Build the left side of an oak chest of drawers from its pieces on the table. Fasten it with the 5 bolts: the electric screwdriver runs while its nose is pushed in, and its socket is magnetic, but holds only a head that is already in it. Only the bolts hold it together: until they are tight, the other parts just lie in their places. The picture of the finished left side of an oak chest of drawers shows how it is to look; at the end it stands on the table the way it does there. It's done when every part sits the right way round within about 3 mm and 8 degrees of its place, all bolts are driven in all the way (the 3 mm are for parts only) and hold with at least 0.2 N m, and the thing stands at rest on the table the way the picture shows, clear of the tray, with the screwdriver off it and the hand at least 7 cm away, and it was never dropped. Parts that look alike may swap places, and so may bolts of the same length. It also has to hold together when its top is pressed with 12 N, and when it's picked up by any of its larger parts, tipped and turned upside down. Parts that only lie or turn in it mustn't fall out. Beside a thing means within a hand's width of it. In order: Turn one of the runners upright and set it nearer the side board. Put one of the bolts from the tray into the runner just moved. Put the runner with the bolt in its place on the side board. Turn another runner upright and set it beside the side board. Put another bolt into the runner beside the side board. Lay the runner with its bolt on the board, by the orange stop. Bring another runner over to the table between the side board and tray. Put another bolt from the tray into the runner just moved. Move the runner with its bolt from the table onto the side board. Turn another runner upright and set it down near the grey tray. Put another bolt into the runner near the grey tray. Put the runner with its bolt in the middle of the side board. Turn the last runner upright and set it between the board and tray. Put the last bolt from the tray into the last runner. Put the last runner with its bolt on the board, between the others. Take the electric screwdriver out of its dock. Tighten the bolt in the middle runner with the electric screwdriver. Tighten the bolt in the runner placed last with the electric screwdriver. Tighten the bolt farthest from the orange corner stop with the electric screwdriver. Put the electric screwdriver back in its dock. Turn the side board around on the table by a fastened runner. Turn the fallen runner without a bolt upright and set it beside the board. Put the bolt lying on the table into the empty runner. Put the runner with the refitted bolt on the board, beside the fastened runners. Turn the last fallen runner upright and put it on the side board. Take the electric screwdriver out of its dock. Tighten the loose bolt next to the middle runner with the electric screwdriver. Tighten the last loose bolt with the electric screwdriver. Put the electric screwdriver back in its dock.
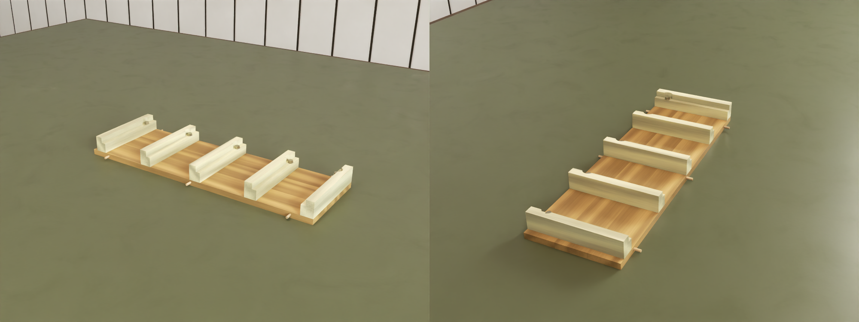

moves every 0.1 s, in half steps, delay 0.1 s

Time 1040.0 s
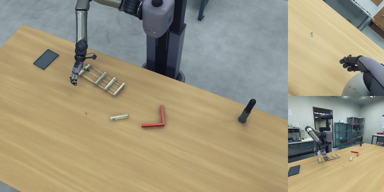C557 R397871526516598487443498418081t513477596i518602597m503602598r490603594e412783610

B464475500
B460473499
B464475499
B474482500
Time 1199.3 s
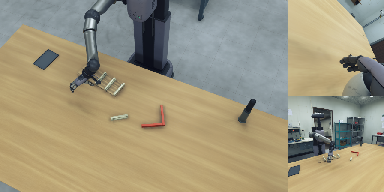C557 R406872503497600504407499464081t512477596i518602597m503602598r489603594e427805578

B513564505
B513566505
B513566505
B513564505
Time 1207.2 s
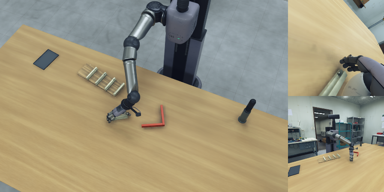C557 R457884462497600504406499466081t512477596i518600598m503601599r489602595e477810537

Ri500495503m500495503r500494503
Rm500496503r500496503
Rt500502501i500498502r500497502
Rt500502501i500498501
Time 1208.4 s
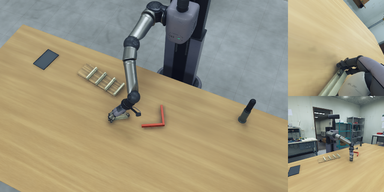C557 R457883462497600504406499466081t513485601i517590604m503594603r489593601e477810537

Rt499499499i500501499m500496501r500499500
Rm501497501r500498501
Rm501497501r500499500
R502498501497500500500t499503501i500499500m500496501
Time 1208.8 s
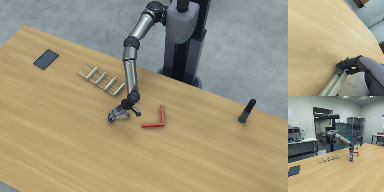C557 R457884462497600504406499466081t512483600i517591603m504594604r489592601e477810537

R502496504493502500500t499504502r500499500
R501496506484502498500t500504502i500498501
R498494509472504497500
R497494510466506495500
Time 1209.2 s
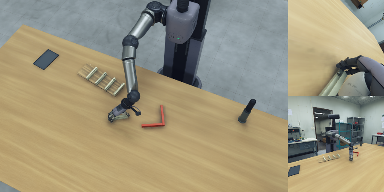C557 R457883463498600497406497467081t513485601i517589604m503594604r489592601e474808539

R496492512459510494500t499501500i500501500
R499492512458512493500t498500499
R499492512456514495500i500502499
R500494513456516495500t499500500m501497501
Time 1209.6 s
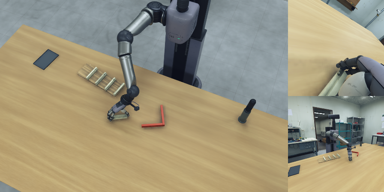C557 R456883464500597474404493474081t512484600i517590603m503594604r489592601e467803544

R500494513456518495500r501500500
R503496512457520498500t500503501i500499500
R503496512457522498500t500504502
R504498511457524500500t500503501m500497500
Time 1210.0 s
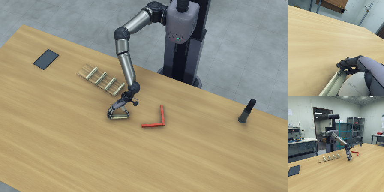C557 R456882464497588452401490487081t512484600i517590603m504594604r490592601e463803547

R504498511457524500500t500503501i500499501m500496501
R504500511458524503500i500500501
R504500511456522505500t500501500
R504500511456520505500m500496501
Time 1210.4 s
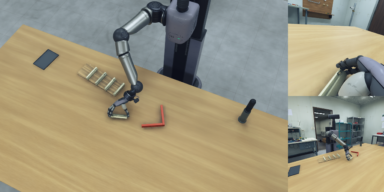C557 R456882465489574434401487503081t513485601i517590604m504593604r490592601e462806547

R504500511458518506500t500501500
R506502509460516507500r499500500
R506502509462512507500t500501501
R504502508467508508500
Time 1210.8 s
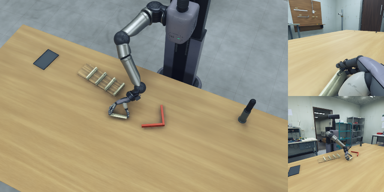C557 R456882466479556420402486515081t513485600i517589604m504592605r489592601e464811546

R504502508472506507500
R502500507478504506500m500499500
Rt500500499
Rt500499499i500501499m500501499r500501499
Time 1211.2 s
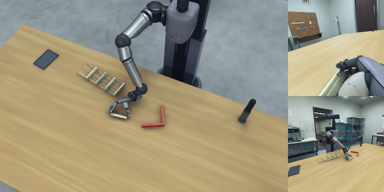C557 R456882467476545414403485520081t513485601i517589604m504593604r489592601e464815546

Rt499497498i500503498m500502498r500503498
Rt500496498i500505497m500504498r500504498
Rt500495498i500508496m500507496r500506496
Rt501494497i500510494m500508495r500508495
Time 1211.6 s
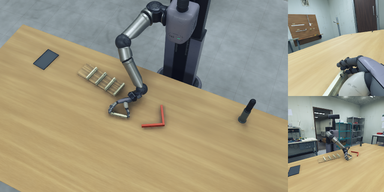C557 R456882467475544414403485520081t513479598i517596601m504598601r489597598e464815546

Rt499497498
hold
Rt500500499
hold
hold
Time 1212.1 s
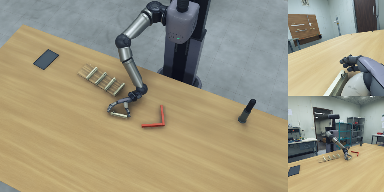C557 R456882467475544414403485520081t513477596i517602597m504603598r489603594e464815546

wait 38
R502494501
R503482502
R503466502503498500500t500505503i500492505m500492505r500493505
R502450501506494499500t500512507i500488507m500487507r500488507
R499444502511484498500i500488507m500487506r500488507
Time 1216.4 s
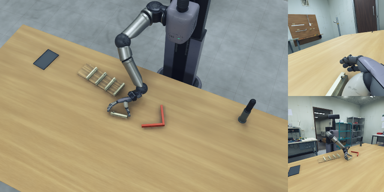C557 R456879467476545414403485519081t513479597i517598599m504599600r489599597e463811547

R496446499520470497500i500488505m500487503r500488504e459438542
R496454499530456497500t500504502i500488502m500489501r500489501
R496462499537448498500t500510502i500490501m500488501r500488500
R496470499540444500500t500511501i500488500m500487500r500488500
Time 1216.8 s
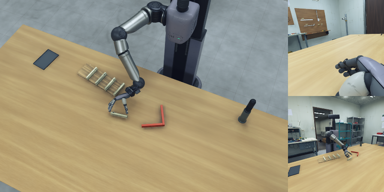C557 R456871467494557418401485497077t513491604i517580605m504581605r489582602e457801554

R497476500540442503500t500509501i500488500m500488500r500487500
R497482500540442507500t500509500i500488500m500488500r500488500
R498486499538440509500t500512500i500488500m500489500r500488500
R497488498538442513500t500512500i500495500m500495500r500495500
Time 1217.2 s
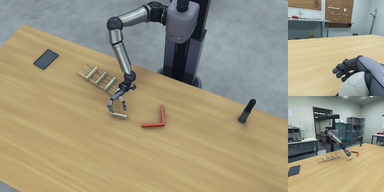C557 R455869467515572432407487466053t513502605i517568605m504567605r489568602e454791560

R498490496538442516500t500511500i500495500m500496500r500495500
R501492496537442520500t500501500
R501494496535442524500t500509499i500492499m500495499
R501496496534442525500t501519496i500488497m500493498
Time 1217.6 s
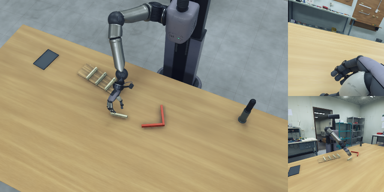C557 R455868468526586456424490435037t513512605i517561605m504562605r489562602e460782557

R500498497530442527500t502528493i500485496m500491498
R502500497528442529500t500498501i500505501m500502501
R504506498524444531500
R504508498522446531500
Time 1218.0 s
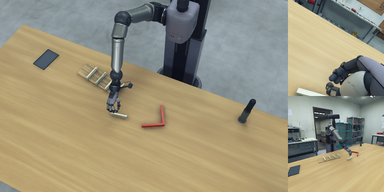C557 R454868467521596482455493411021t513524604i517557605m504559605r489562602e469779550

R504512498519452532500
R503514500514456528500
R506514499511462526500
R504514501507470520500
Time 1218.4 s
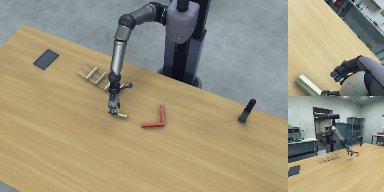C557 R454870467509599494477496403030t513518605i517560605m504561605r489562602e472780547

R504514501505476516500
R504512501503482512500
R503508500
hold
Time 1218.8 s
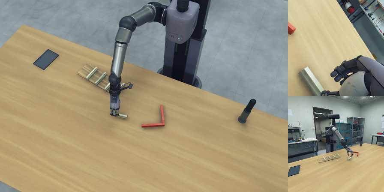C557 R454872467501600498491498400030t513518605i517560605m504561605r489562602e473782545

hold
hold
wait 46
R500510503
R500526503
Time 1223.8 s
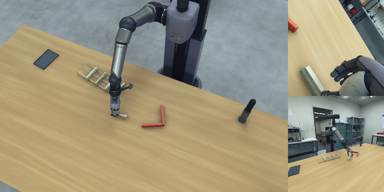C557 R454873467500600498492498400030t513518605i517560605m504561605r489562602e473783545

R500540503
R499548502
R500544503
R500536503
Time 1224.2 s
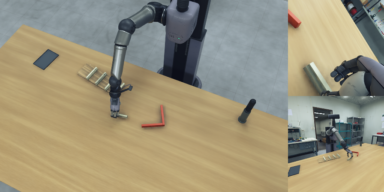C557 R453880467500600498492498400030t513518605i517560605m504561605r489562602e471788544

R503522502
R502510501
hold
Rt500504500i500498500m500498500r500498500
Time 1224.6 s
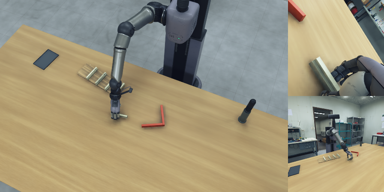C557 R453883467500600498492498400030t513518605i517560605m504561605r489562602e470790544

Rt500506500i500495500m500495500r500495500
Rt500506500
Rt500505500i500495500m500495500r500495500
Rt500505500i500495500m500495500r500495500
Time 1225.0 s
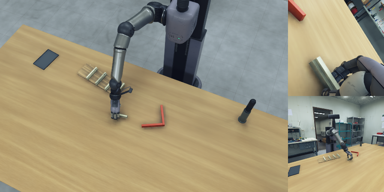C557 R453883467500600498492498400019t513524605i517555605m504556605r489557602e470790544

Rt500505500i500495500m500495500r500495500
Rt500505500i500495500m500495500r500495500
Rt499500500i501500500m500495500r500495500
Rm500495500r500495500
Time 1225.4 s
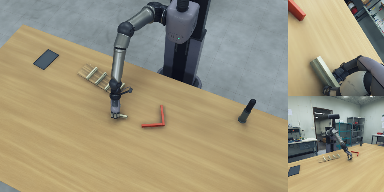C557 R453883467500600498492498400012t513527605i517552606m504551606r489551602e470790544

Rt500506498i500496499m500499499r500494500
Rt501512497i499494499
Rt501515495i499492498m500499498
Rm500497499r501497499
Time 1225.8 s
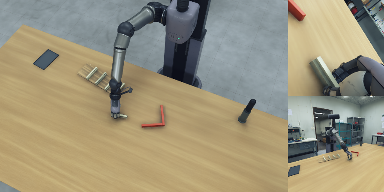C557 R453883467500600498492498400011t513527605i517552606m504550605r489546603e470790544

Rm500497499
Ri500492497
Rt500513496
hold
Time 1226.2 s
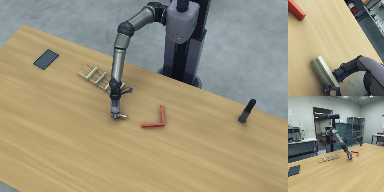C557 R453883467500600498492498400010t513528604i517552606m504550605r489546603e470790544

hold
hold
hold
hold
hold
hold
hold
Rt500513496
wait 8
Rm500498499
Rr500497498
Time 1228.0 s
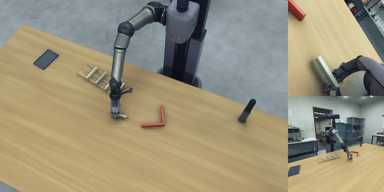C557 R453883467500600498492498400010t513527605i518551605m504549605r490546603e470790544

hold
hold
hold
Rr501498499
hold
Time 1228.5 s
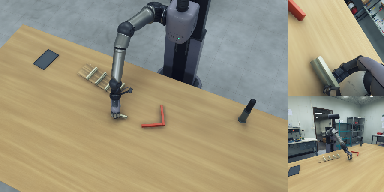C557 R453883467500600498492498400010t513527605i518551605m504549605r489546602e470790544

hold
Rt500512496r500498499
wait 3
R502490501
R503480500
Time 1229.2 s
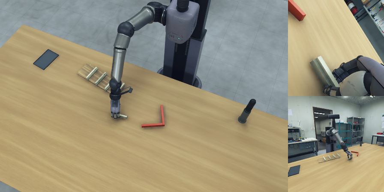C557 R453883467500600498492498400011t513527605i518551605m504549605r489546602e470790544

R503468500500500497500
R503462502498504493500
R499466504494510485500
R495474506488518476500t499512497
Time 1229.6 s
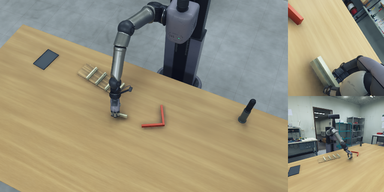C557 R453879467502600497491497400011t513527605i518551605m504549605r489546602e469787546

R493482510484524468500
R490484510482526464500
R490488513483528462500t500513496
R490490513483528462500
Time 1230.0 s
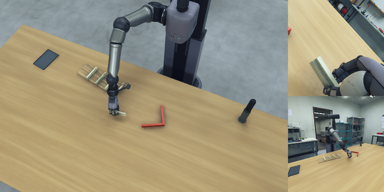C557 R453876469518598488478492403011t513527605i518551605m504549605r489546602e461788553

R489492514483528462500
R488492513483528462500
R486492515483530462500
R488492516482530464500
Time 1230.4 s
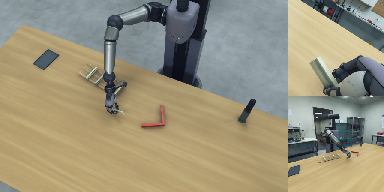C557 R451875471537589473458490410011t513527605i518551605m504549605r489546602e452794562

R488492516482530464500
R488494516482530464500
R488494516482530464500
R488496516482530464500
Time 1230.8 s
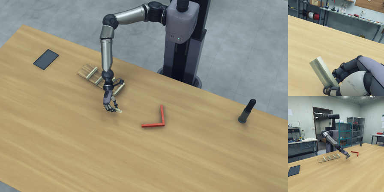C557 R450874472547578459444491418010t513527605i518551605m504549605r489546602e445803572

R487496518482532464500
R487496518482530467500r500498499
R486494519486526475500
R484490521495520486500
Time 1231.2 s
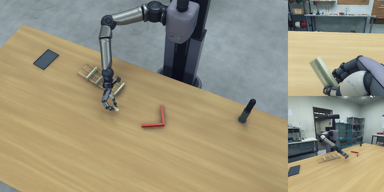C557 R448874474553563444429496429010t513527605i518551605m504549605r489546602e442814582

R484488521508510503500
R482488521518500519500
R479488524526496529500
R472486531529498532500e508408483
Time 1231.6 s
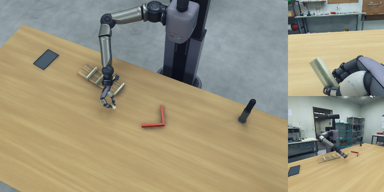C557 R445873478549567444426498433010t513527605i518551605m504549605r489546602e441807583

R460486543530506530500
R453486552528516526500
R451488556526522522500
R452488557524528521500
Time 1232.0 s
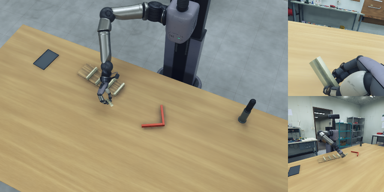C557 R438871485535581454423496436010t513527605i518551605m504549605r489546602e442795584

R452488557524530518500
R452490557524532515500
R450492557524534515500e505476516
R450494557525534514500
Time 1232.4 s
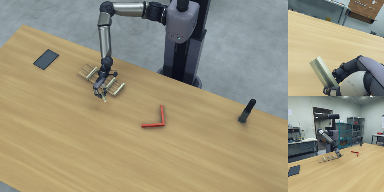C557 R429869496517591461413496451010t513527605i518551605m504549605r489546602e443790587

R451494558525534514500
R451494558525534514500r501499500
R452496557526536512500
R452496554524536511500
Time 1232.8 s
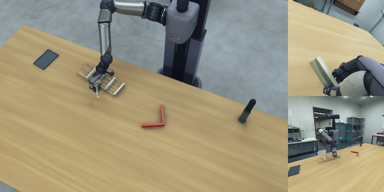C557 R421869505506595471406495466010t513527605i518551605m504550605r489547602e444786588

R451498556526538509500r500497499
R450500557524540508500
R450500557524544505500e504498485
R449498554520546503500
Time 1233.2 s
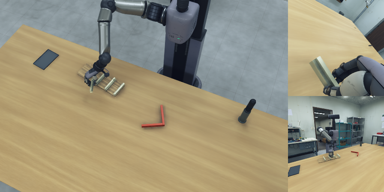C557 R413869514496599484401494486010t513527605i518551605m504550605r489547602e445784586

R452500551517546500500
R456502549516546499500
R462504544512544497500
R467504538509542494500m500499500
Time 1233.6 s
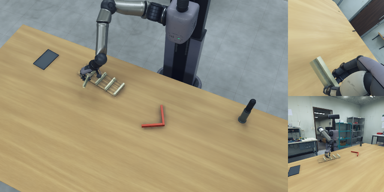C557 R404869524494600496401494515010t513527605i518551605m504550605r489547602e445785583

R472506531505538494500
R476506525503534492500
R484508518502528494500m500498499
R490506513502522494500
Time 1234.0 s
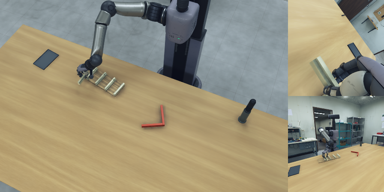C557 R401870528497600499405498532010t513528605i518551605m503550605r489547602e445788581

R497504508502514497500
hold
hold
hold
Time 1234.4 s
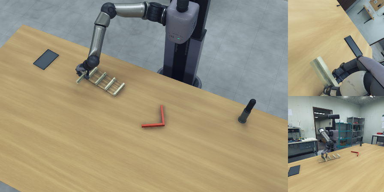C557 R400871529499600500408499540010t513527605i518551605m503550605r489547602e445788580

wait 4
B498499500
B496497500
B494496500
B492495500
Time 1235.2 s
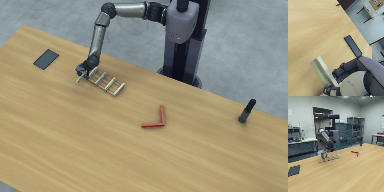C557 R400871531499600501408499540010t513527605i518551605m503550605r489547602e445788581

B491494500
B490493500
B489492500
B488492500
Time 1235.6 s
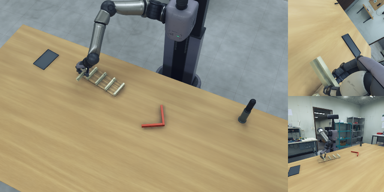C557 R399871536499600501408499540010t513527605i518551605m503550605r489547602e444788586

B487492500
B487491500
Rm500499500 B487491500
B487491500
